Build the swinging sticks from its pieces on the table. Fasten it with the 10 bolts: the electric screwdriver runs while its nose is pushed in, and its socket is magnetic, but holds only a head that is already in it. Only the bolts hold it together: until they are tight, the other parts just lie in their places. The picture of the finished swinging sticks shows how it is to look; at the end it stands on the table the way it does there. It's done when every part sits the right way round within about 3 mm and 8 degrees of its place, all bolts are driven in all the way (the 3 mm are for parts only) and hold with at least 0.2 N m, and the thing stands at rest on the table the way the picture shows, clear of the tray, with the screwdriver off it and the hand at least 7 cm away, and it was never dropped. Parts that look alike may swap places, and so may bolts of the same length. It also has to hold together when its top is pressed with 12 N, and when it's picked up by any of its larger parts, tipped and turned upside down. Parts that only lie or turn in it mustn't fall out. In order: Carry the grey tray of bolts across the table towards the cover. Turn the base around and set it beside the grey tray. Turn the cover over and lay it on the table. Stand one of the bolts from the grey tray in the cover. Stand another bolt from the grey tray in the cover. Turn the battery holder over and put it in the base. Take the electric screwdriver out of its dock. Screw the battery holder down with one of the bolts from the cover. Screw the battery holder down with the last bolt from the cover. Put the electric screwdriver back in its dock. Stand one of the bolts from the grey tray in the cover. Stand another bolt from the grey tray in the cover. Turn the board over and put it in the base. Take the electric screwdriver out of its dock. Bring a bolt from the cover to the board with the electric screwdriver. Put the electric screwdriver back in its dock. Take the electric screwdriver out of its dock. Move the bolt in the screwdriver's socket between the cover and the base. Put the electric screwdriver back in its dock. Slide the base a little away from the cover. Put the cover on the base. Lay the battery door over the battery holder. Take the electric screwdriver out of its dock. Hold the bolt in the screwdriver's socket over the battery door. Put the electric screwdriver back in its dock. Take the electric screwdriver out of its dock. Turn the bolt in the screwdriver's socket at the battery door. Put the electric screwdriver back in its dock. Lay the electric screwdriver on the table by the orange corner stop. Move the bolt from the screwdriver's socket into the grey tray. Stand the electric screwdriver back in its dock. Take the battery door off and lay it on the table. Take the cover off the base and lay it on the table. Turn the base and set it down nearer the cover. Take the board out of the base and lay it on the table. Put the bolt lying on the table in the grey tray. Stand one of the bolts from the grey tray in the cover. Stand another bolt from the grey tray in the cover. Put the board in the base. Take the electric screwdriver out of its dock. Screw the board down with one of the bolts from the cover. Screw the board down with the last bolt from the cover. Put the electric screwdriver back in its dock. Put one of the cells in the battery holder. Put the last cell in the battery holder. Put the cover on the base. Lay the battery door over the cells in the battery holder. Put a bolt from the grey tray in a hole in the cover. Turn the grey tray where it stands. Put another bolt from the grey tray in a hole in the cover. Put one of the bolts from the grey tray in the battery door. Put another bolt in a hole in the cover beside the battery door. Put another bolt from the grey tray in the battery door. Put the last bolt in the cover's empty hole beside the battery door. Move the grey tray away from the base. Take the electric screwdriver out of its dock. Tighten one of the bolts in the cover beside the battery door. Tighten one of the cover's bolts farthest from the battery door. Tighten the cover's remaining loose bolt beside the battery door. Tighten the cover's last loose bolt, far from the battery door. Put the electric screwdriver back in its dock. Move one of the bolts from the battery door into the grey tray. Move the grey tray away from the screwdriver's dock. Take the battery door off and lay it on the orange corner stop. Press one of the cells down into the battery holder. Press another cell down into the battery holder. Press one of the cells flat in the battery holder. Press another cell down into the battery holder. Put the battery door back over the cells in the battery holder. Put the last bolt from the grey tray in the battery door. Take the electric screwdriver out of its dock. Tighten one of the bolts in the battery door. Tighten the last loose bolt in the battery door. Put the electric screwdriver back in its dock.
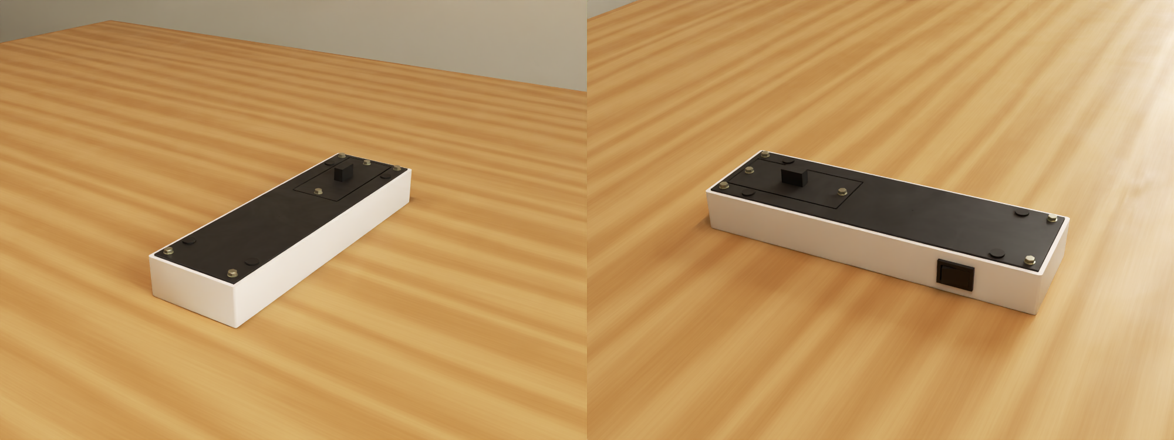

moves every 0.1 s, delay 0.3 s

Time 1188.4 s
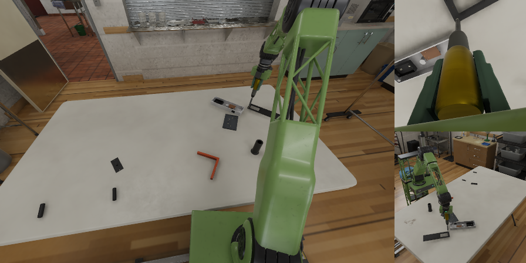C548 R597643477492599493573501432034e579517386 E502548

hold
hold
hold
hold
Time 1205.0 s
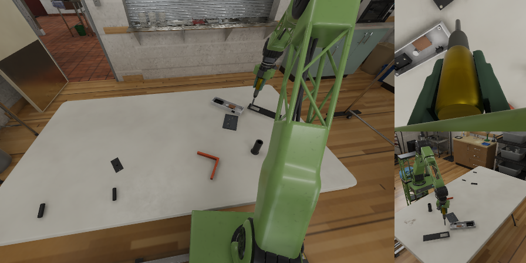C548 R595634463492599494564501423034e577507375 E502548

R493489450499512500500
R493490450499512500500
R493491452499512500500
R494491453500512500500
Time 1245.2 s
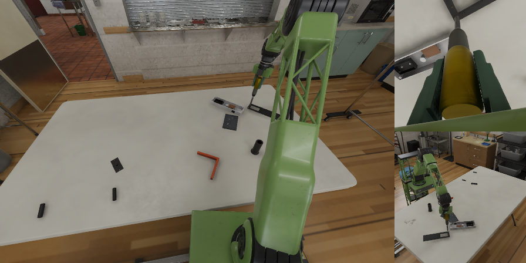C548 R599640479489599489573500432034e581520387 E502548

hold
hold
hold
hold
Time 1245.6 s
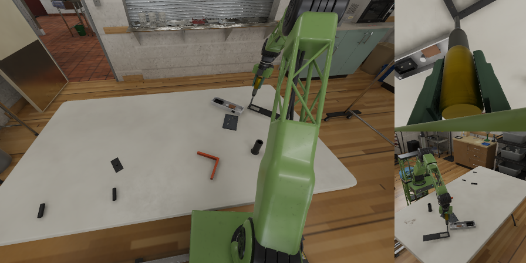C548 R599640479489599489573500432034e581520387 E502548

hold
hold
hold
hold
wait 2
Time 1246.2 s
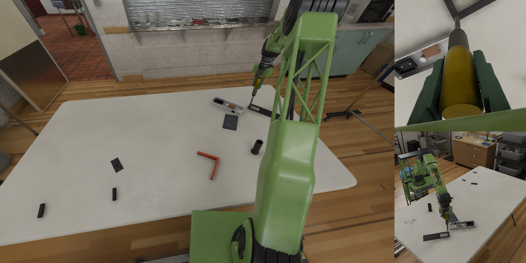C548 R599640479489599489573500432034e581520387 E502548

hold
hold
hold
hold
hold
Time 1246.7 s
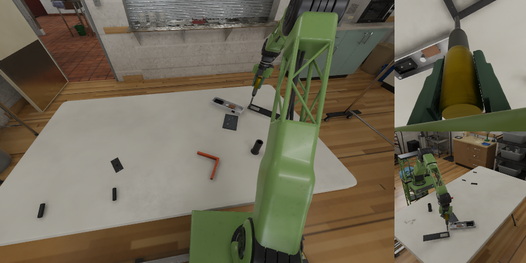C548 R599640479489599489573500432034e581520387 E502548

hold
hold
hold
hold
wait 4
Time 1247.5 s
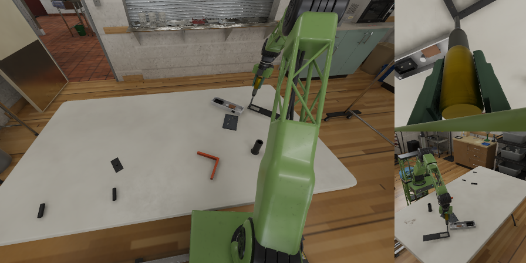C548 R599640479489599489573500432034e581520387 E502548

hold
hold
hold
hold
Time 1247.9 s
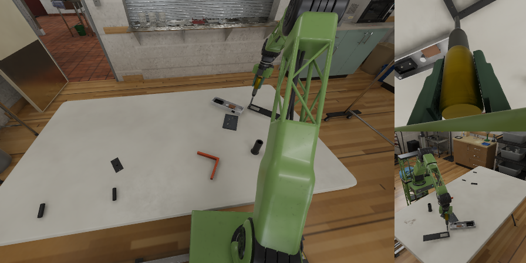C548 R599640479489599489573500432034e581520387 E502548

hold
hold
hold
hold
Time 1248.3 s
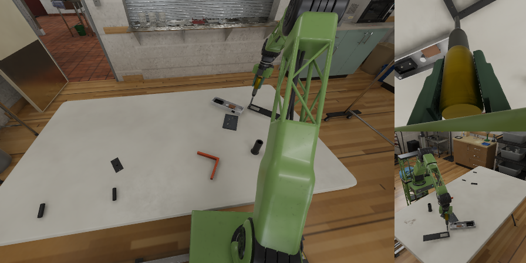C548 R599640479489599489573500432034e581520387 E502548

hold
hold
hold
hold
hold
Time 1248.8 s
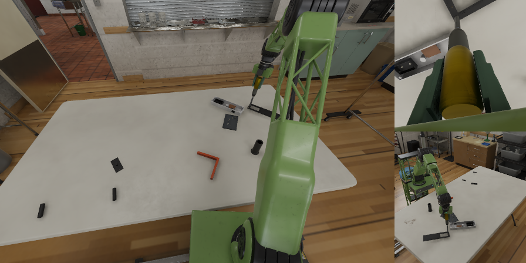C548 R599640479489599489573500432034e581520387 E502548

hold
hold
hold
hold
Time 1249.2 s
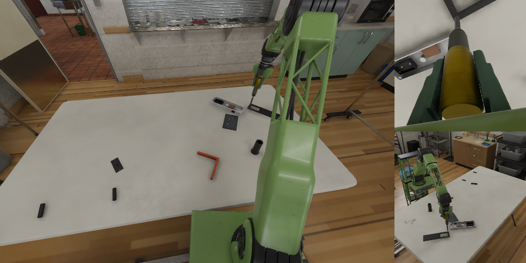C548 R599640479489599489573500432034e581520387 E502548

hold
hold
hold
hold
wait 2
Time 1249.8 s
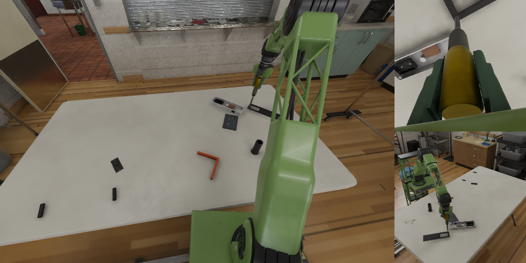C548 R599640479489599489573500432034e581520387 E502548

hold
hold
hold
hold
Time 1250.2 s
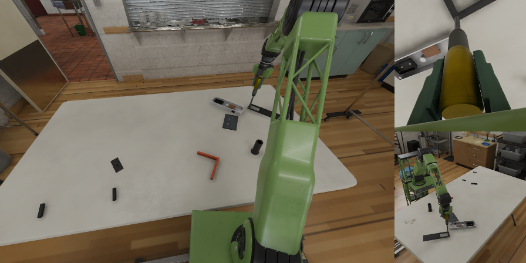C548 R599640479489599489573500432034e581520387 E502548

hold
hold
R499502499
R495507498
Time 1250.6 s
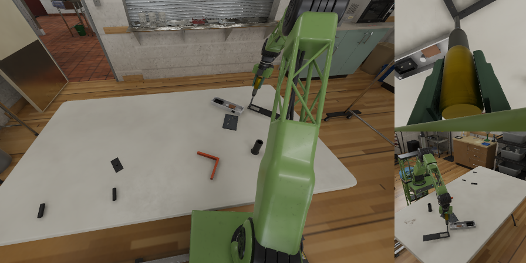C548 R599640479489599489573500432034e581520387 E502548

R493510497
R496509498
R499506499
R500504500500500501500
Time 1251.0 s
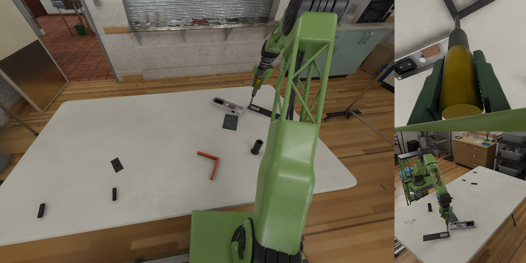C548 R598642478489599489573500432034e580520388 E502548

hold
hold
hold
hold
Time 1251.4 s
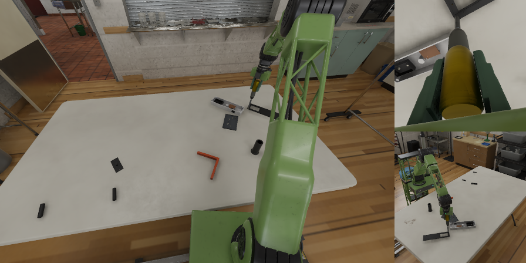C548 R597645478488599488573501432034e580521389 E502548

hold
hold
hold
hold
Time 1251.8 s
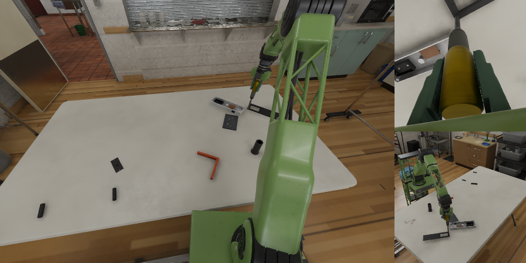C548 R597645478488599488573501432034e580521389 E502548

hold
hold
hold
hold
hold
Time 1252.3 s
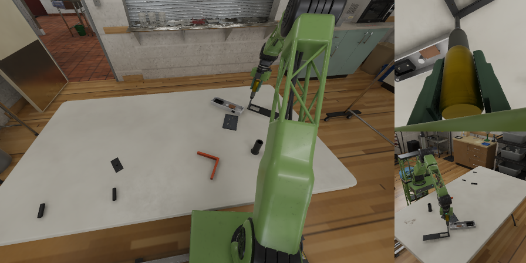C548 R597645478488599488573501432034e580521389 E502548

hold
hold
hold
hold
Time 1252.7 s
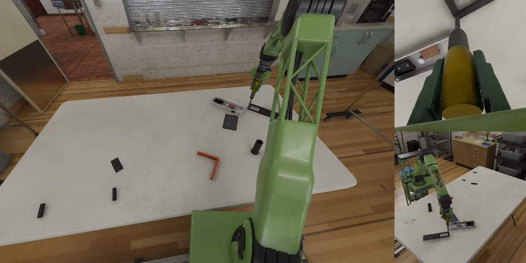C548 R597645478488599488573501432034e580521389 E502548

hold
hold
hold
hold
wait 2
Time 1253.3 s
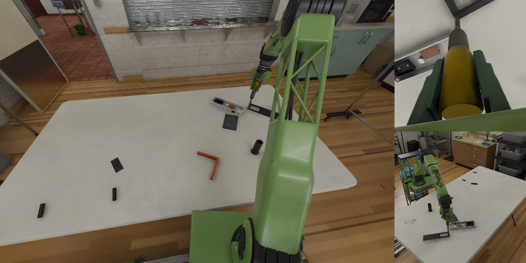C548 R597645478488599488573501432034e580521389 E502548

hold
R500500500
hold
hold
hold
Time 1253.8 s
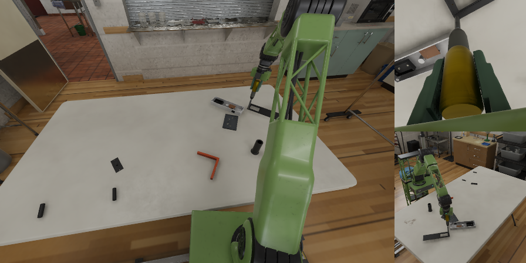C548 R597645478488599488573501432034e580521389 E502548

hold
hold
hold
hold
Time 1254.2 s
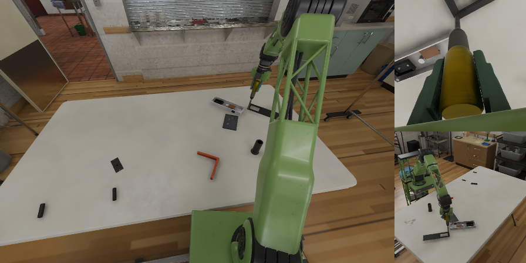C548 R597645478488599489573501432034e580521389 E502548

hold
R500499499
hold
hold
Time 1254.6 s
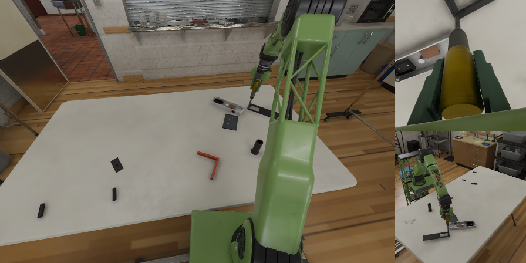C548 R597645478488599489573501432034e580521389 E502548

R501499500
hold
hold
hold
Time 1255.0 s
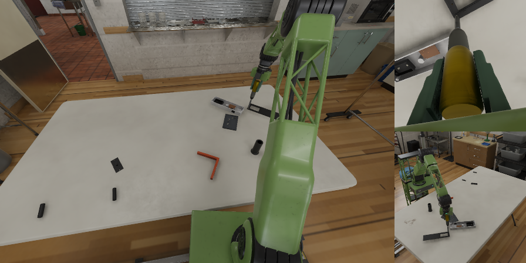C548 R597645477488599488573501432034e580521389 E502548

hold
hold
hold
hold
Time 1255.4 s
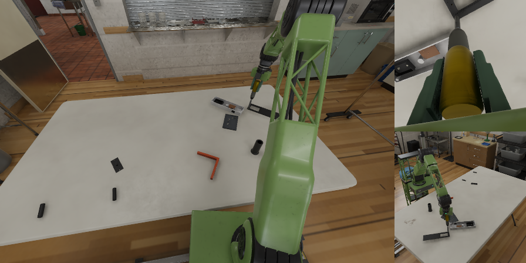C548 R597645477488599488573501432034e580521389 E502548

R500501500
R499503501
R500504501500495500500
R500504500500487500500
R501503499500482500500
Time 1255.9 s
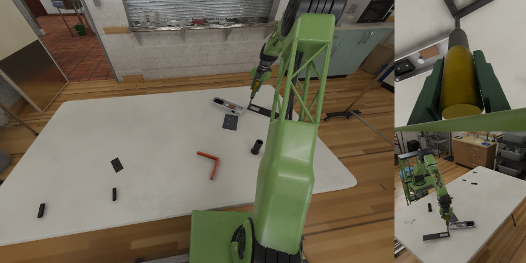C548 R597646478488599489573501432034e580521389 E502548

R501503498500481500500
R501504498500481500500
R500504499500480500500
R500504500500480500500
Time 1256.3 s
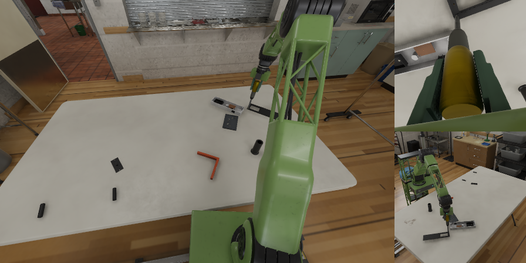C548 R597646478490599487584501445034e580522389 E502548

R500503499500481500500
R501504498499481500500
R501504499499481500500
R501503500500481500500
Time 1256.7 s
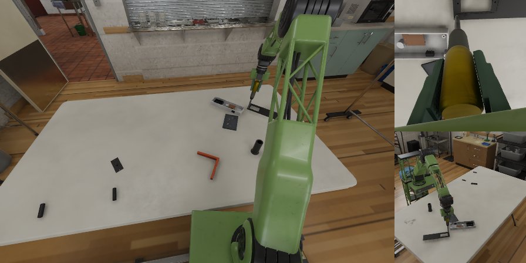C548 R597646477495599486596501472034e579522390 E502548

R501499499501481500500
R501500500500481500500
R501501501500481500500
R501500502500482500500
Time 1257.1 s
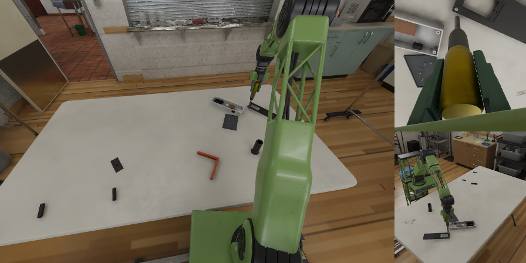C548 R598648476499599484600501501034e578522390 E502548

R502499502500482500500
R502500501500481500500
R501500500500481500500
R500500500500481500500
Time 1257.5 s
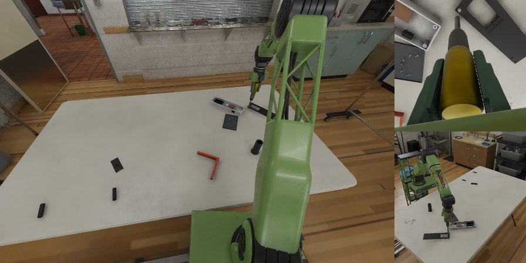C548 R598648477504599485595501530034e576522391 E502548

R501500500500482500500
R501500500500487500500
R500499500500494500500
R499498500
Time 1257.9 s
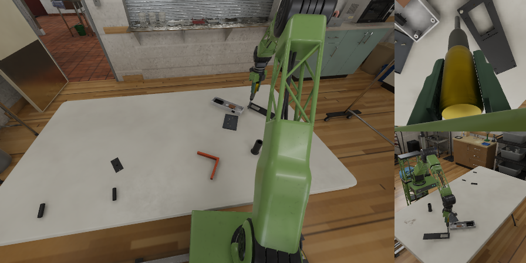C548 R599649477508599487583500556034e575522390 E502548

R500496500
R500494500
R500494501
R499494501
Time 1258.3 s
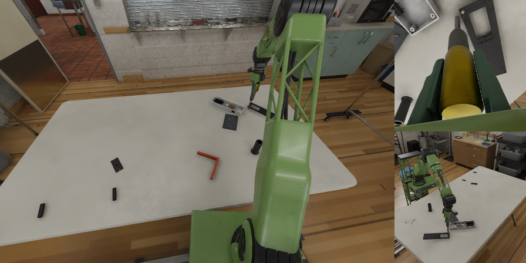C548 R599649477510599488575500566034e575521390 E502548

R499493500
R499490500
R499487501501500500500
R498488503
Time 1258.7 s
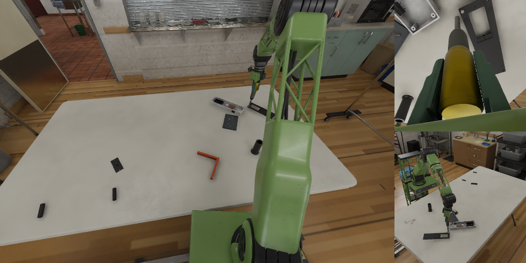C548 R599647477510599488575500566034e575521389 E502548

R497490504
R497494504
hold
hold
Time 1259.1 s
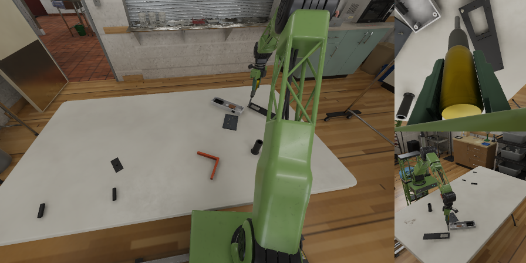C548 R599642478510599489575500566034e574519388 E502548

hold
hold
hold
hold
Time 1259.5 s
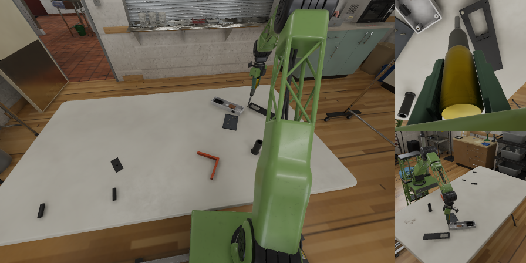C548 R598641479510599489575500566034e574518388 E502548

hold
hold
hold
hold
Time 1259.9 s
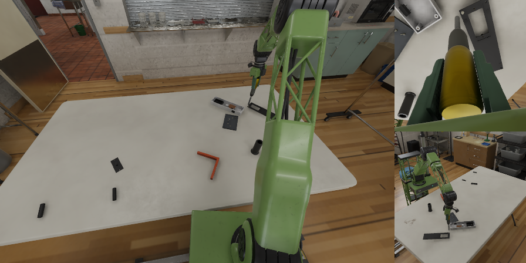C548 R598641479510599489575500566034e574518388 E502548

hold
hold
hold
hold
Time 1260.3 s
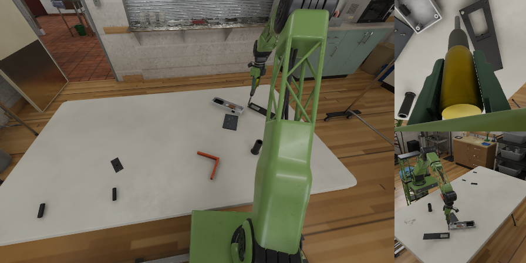C548 R598641479510599489575500566034e574518388 E502548

hold
hold
hold
hold
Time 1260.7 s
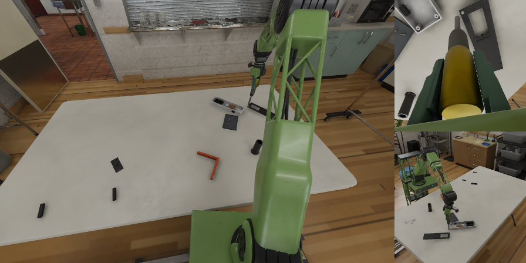C548 R598641479510599489575500566034e574518388 E502548

hold
hold
hold
hold
hold
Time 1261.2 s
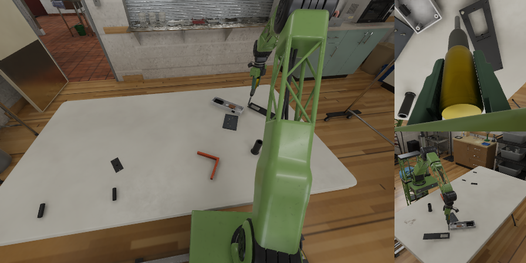C548 R598641479510599489575500566034e574518388 E502548

hold
hold
hold
hold
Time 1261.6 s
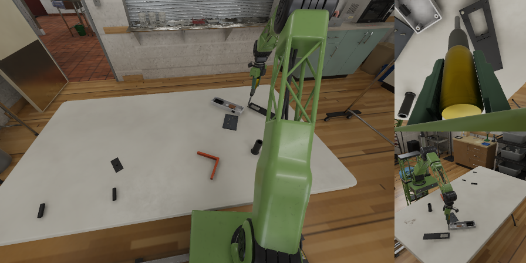C548 R598641479510599489575500566034e574518388 E502548

hold
hold
hold
hold
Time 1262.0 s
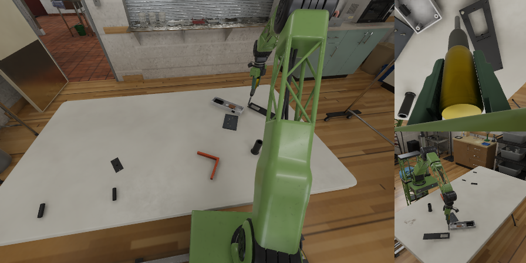C548 R598641479510599489575500566034e574518388 E502548

hold
hold
hold
hold
hold
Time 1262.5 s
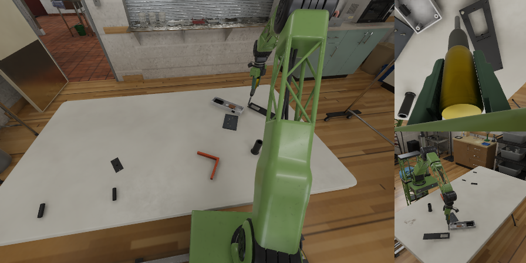C548 R598641479510599489575500566034e574518388 E502548

hold
hold
hold
hold
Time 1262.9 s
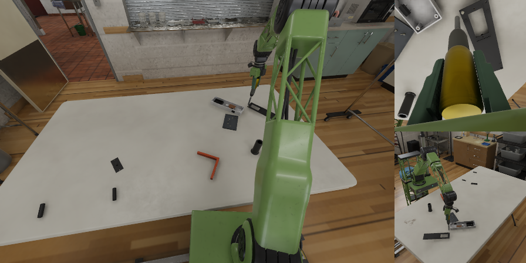C548 R598641479510599489575500566034e574518388 E502548

hold
hold
hold
hold
hold
